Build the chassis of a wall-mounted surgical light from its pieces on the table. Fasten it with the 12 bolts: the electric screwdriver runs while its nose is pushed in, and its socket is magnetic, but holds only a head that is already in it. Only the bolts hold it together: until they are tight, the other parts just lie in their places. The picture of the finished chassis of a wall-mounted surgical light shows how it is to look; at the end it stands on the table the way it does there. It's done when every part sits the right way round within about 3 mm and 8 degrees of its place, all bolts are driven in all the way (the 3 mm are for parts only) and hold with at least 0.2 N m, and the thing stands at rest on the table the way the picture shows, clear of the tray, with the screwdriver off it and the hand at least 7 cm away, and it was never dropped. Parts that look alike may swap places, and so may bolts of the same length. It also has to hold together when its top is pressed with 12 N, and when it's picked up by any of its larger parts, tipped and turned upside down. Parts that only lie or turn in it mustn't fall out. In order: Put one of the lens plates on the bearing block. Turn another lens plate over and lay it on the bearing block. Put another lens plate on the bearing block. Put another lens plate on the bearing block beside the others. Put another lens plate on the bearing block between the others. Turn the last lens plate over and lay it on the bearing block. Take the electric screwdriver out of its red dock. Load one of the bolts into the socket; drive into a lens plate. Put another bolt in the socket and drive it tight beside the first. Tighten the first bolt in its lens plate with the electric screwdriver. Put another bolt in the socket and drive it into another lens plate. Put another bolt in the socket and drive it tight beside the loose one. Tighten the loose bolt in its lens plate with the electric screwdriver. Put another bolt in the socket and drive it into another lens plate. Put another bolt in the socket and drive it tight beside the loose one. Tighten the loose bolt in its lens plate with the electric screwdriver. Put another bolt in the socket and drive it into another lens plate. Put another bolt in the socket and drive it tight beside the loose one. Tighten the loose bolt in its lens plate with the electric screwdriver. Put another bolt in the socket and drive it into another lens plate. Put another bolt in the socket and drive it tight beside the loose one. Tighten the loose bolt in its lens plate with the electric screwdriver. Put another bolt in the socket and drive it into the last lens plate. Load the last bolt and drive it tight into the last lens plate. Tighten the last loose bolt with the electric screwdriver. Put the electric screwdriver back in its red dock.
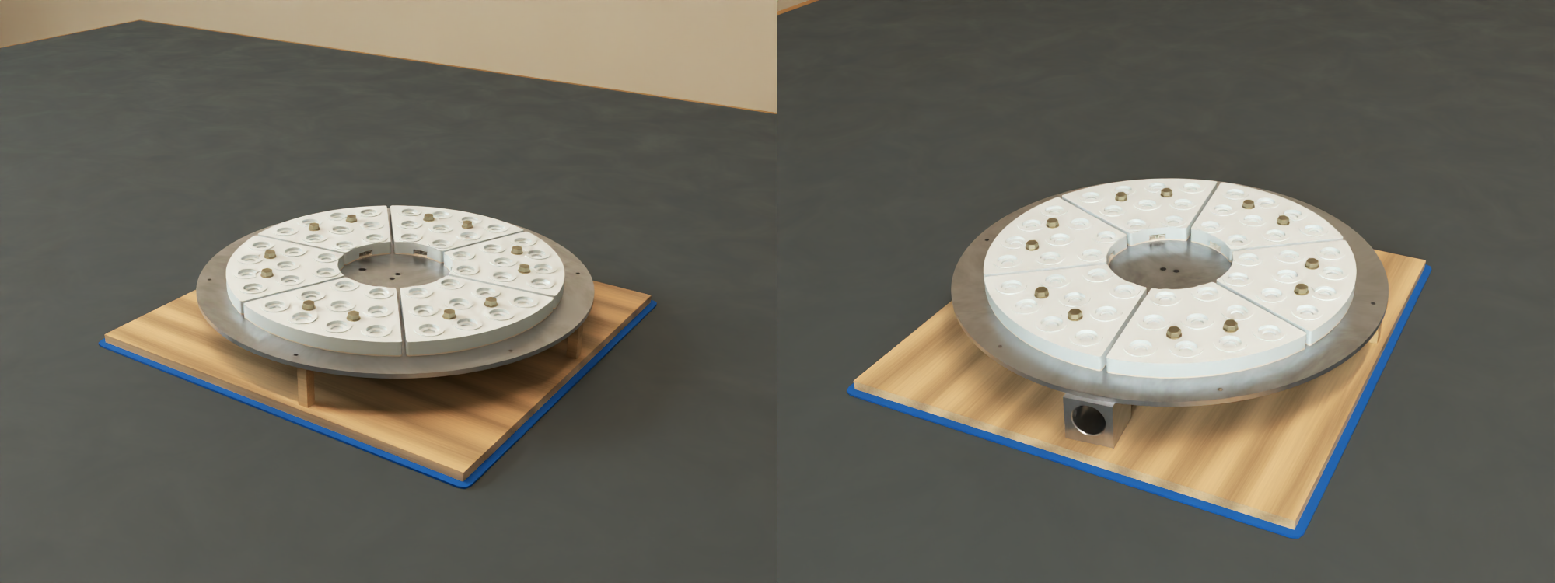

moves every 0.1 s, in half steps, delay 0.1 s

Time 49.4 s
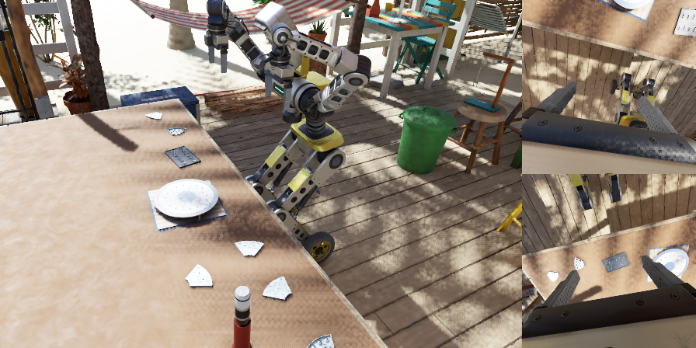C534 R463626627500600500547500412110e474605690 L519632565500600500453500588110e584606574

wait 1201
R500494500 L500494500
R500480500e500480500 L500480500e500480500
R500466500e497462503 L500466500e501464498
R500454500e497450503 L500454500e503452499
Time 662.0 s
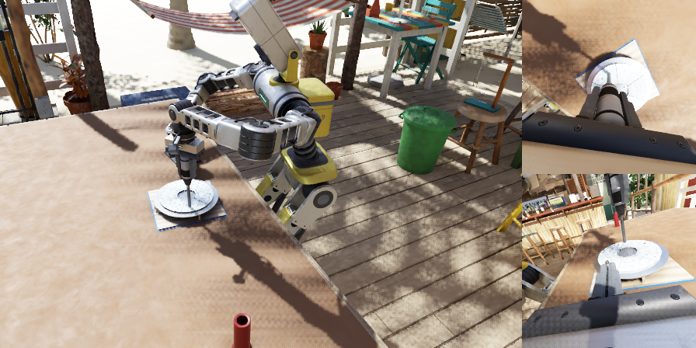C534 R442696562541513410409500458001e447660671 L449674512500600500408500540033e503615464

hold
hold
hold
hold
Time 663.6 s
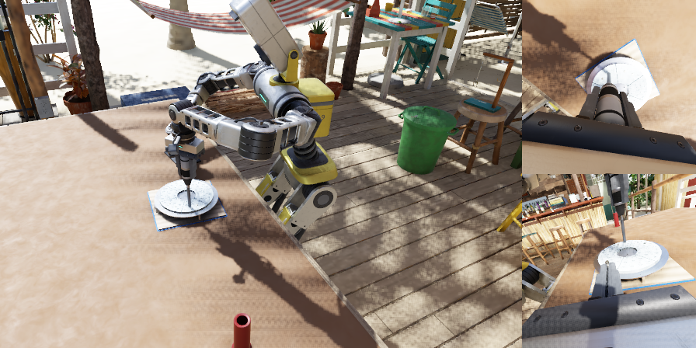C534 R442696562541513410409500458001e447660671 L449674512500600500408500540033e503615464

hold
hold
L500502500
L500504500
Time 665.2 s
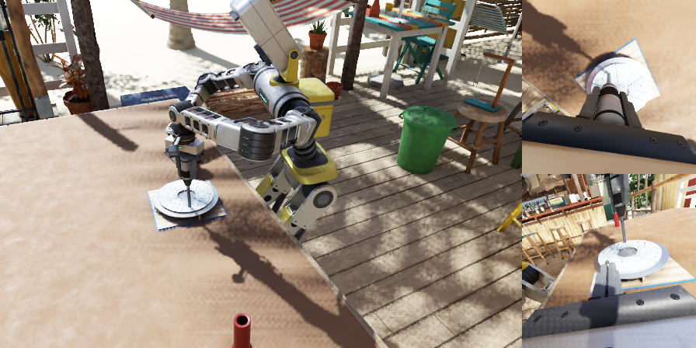C534 R442696562541513410409500458001e448660671 L449675512500600500408500540033e502615464

hold
hold
L500508500
hold
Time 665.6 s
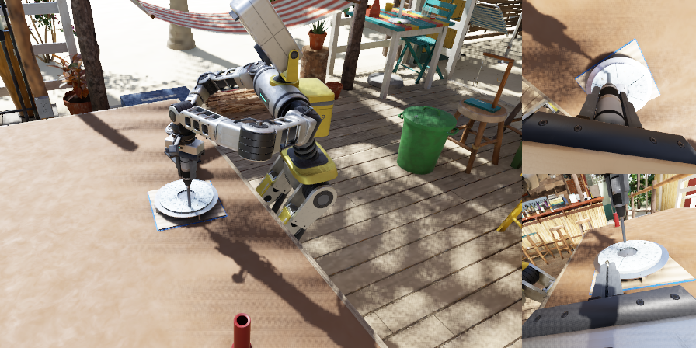C534 R442696562541513410409500458001e448660671 L449675512500600500408500540033e502615464

hold
hold
L500508500
hold
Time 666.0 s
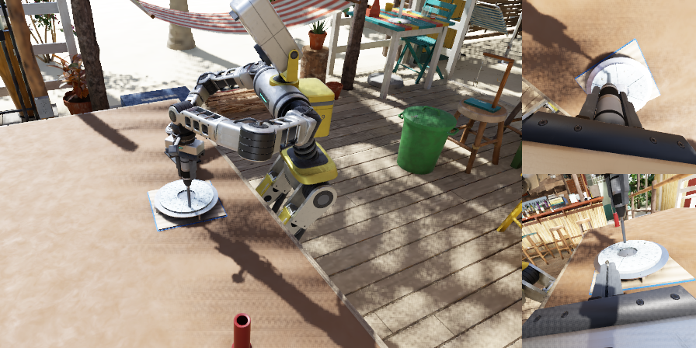C534 R442696562541513410409500458001e447660671 L449675512500600500408500540033e502615464

hold
hold
L500508500
hold
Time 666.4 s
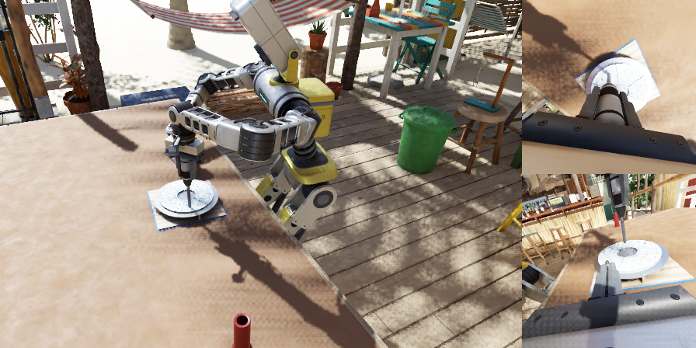C534 R442696562541513410409500458001e447660671 L449676512500600500408500540033e502615464

hold
hold
L500508500
hold
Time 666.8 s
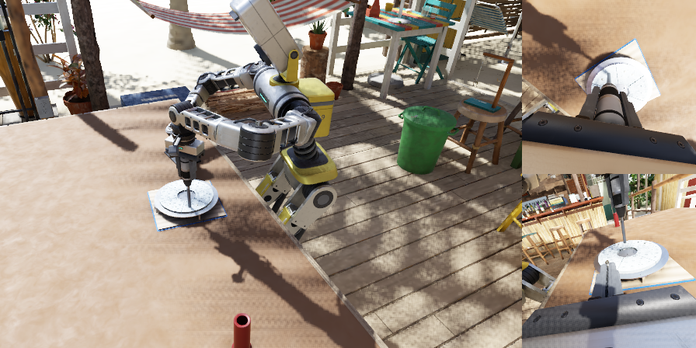C534 R442696562541513410409500458001e447660671 L449676512500600500408500540033e502615464

hold
hold
hold
hold
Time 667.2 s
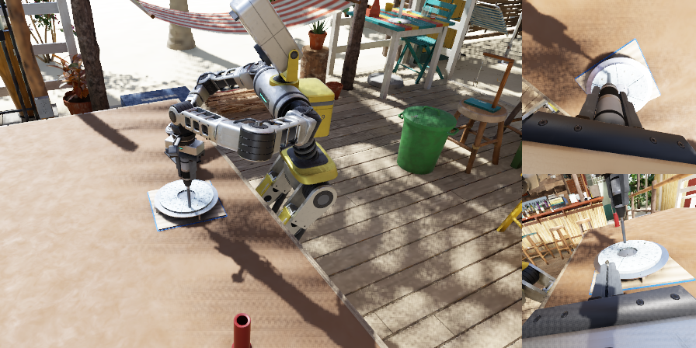C534 R442696562541513410409500458001e447660671 L449676512500600500408500539033e502616464

hold
hold
hold
hold
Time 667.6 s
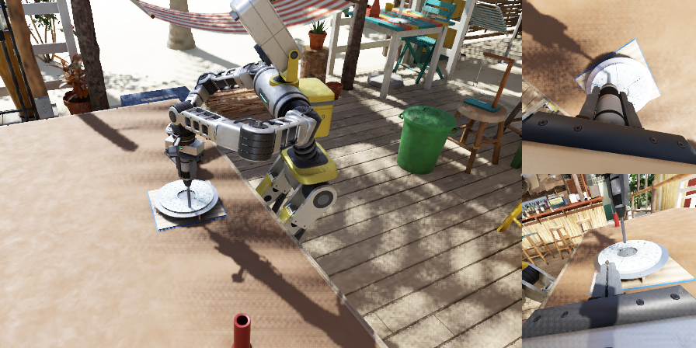C534 R442696562541513410409500458001e447660671 L449676512500600500408500539033e502616464

hold
L500506500
L500502500
L500500500
L500500500
L500500500
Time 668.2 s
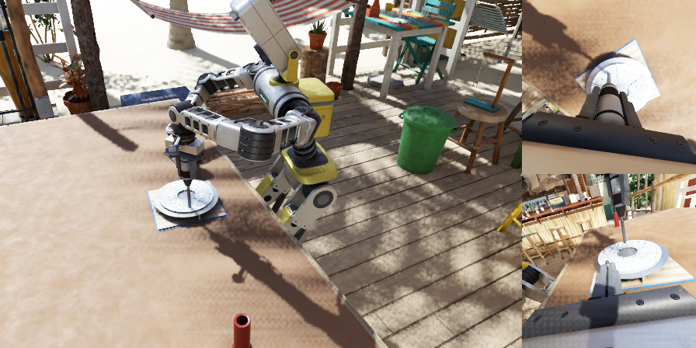C534 R442696562541513410409500458001e447660671 L449675512500600500408500540033e502615464

L500500500
hold
hold
hold
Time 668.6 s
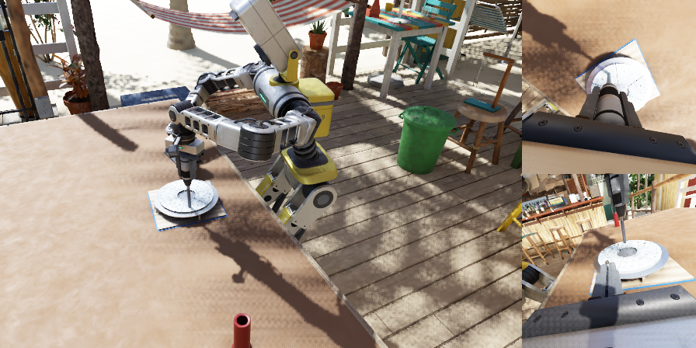C534 R442696562541513410409500458001e447660671 L449675512500600500408500540033e503615464

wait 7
L500498500
L500496500
L500490504
L500484511
L497478525502504501500
L494476532e483480517
L495474547500506500500
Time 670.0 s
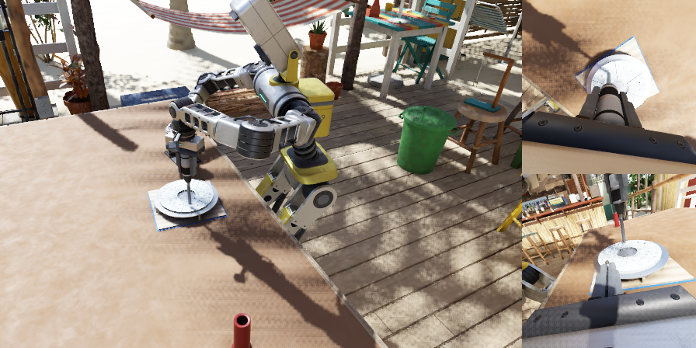C534 R442696562541513410409500458001e447659671 L449672516500600501409500541033e500613466

L494470560500508500500
L492468572500510500500
L489466579500510500500
L489468584500512500500
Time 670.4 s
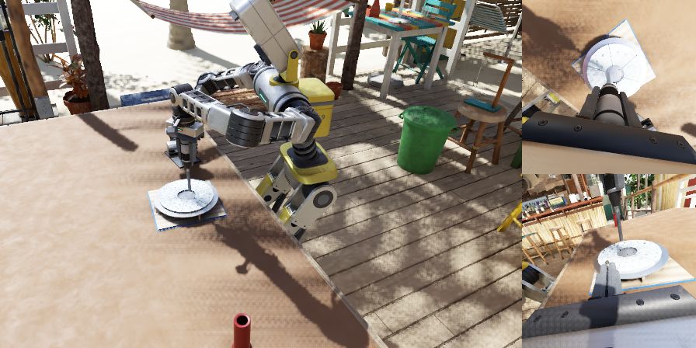C534 R442696562541513410409500458001e447659671 L447666530500600500412500547033e491608475

L488468586500512500500e457472561
L490472582500510500500
L490478576502508501500
L491484563502508501500
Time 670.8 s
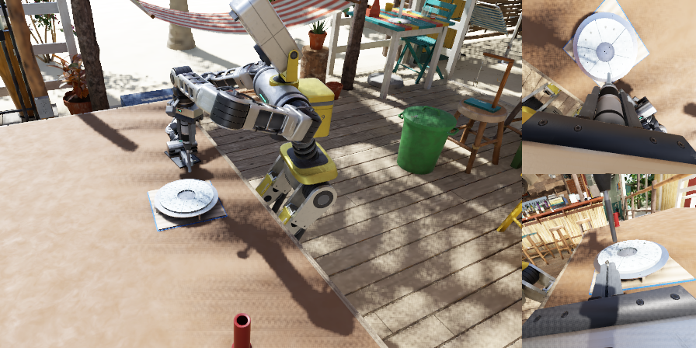C534 R442696562541513410409500458001e447660671 L444659548501600500416501554033e482603489

L491490552500506500500
L490494541500504500500
L493500529
L495502518500502500500
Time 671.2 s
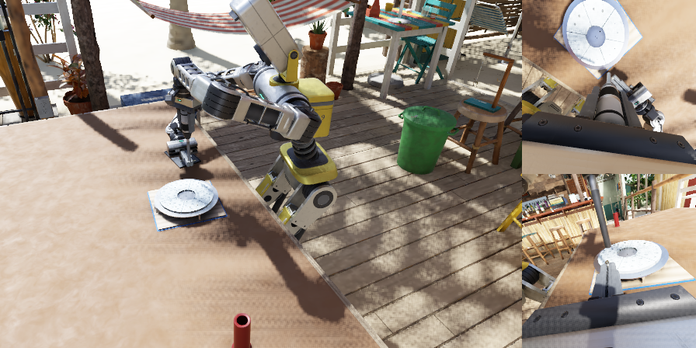C534 R442696562541513410409500458001e447660671 L442657559501600500418500557033e478603497

L496502509
L499502504
hold
hold
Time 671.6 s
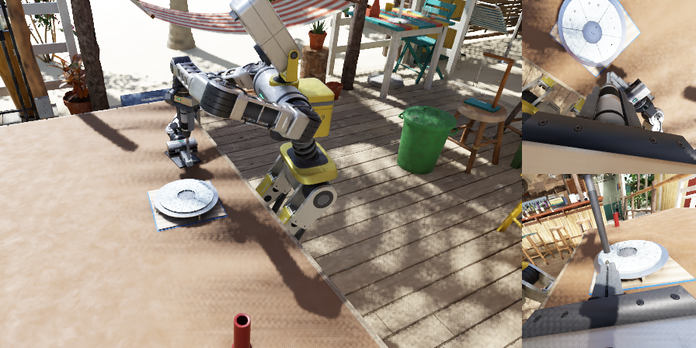C534 R442696562541513410409500458001e447660671 L442658561501600500418501558033e477603498

hold
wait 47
L499500504
L500504506
L500508511
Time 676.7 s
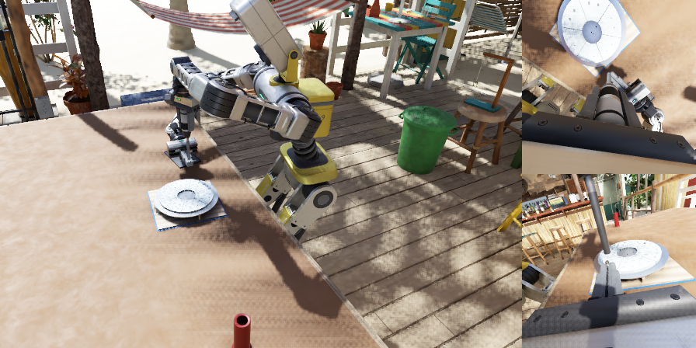C534 R442696562541513410409500458001e447660671 L442659561501600500418501557033e476603498

L500508511
L500506506
L500506504
L501506503
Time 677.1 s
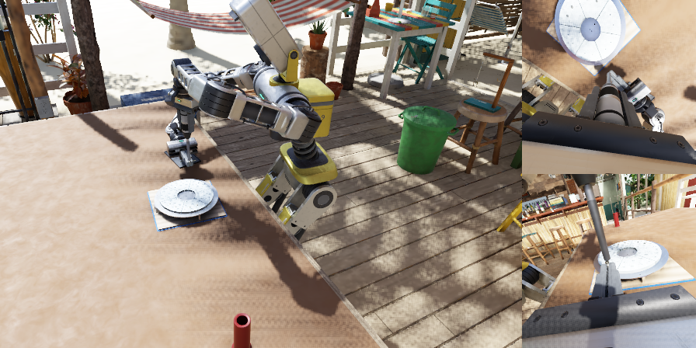C534 R442696562541513410409500458001e447660671 L442661563501600500418501558033e476604499

L502504501
L501504498
L501508498
L500510500500500500500
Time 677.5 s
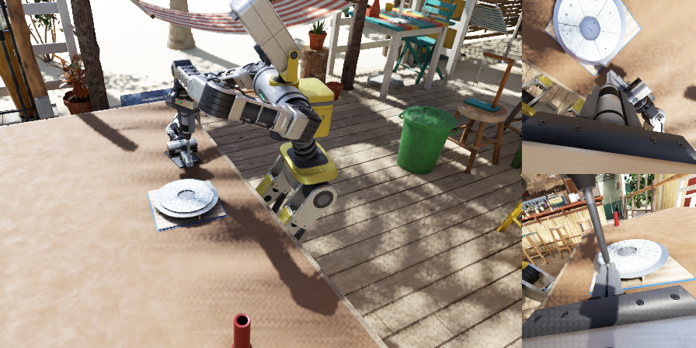C534 R442696562541513410409500458001e447660671 L442662563501600500418500558033e475605499

L500510500
L500512500
L502512501
hold
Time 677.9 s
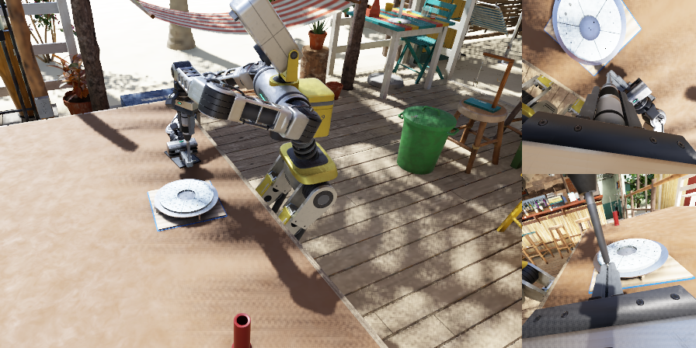C534 R442697562541514410409500459001e447659671 L442663563501600500418501557033e475605499

L500508500
L500504500
L500500500
L500498500
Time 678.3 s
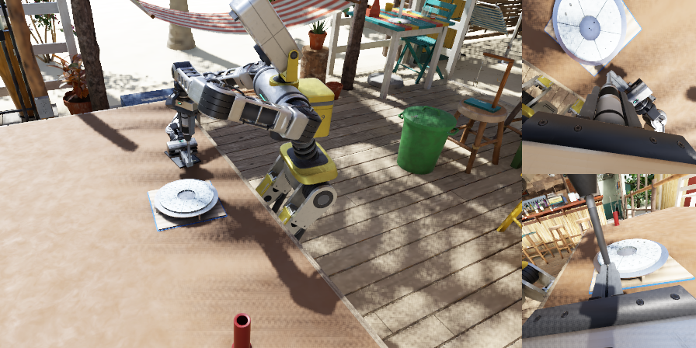C534 R442696562541513410409500458001e447659671 L442663563501600500418500557033e475605499

hold
L500500500
hold
hold
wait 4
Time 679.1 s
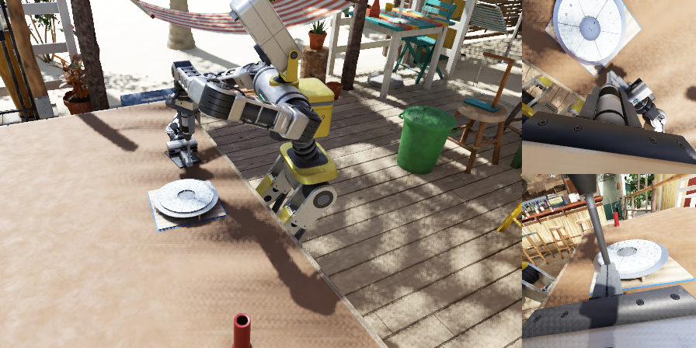C534 R442696562541513410409500458001e447660671 L442662563501600500418500558033e475605499

hold
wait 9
R500498500498500499514
R500498500498500499508
hold
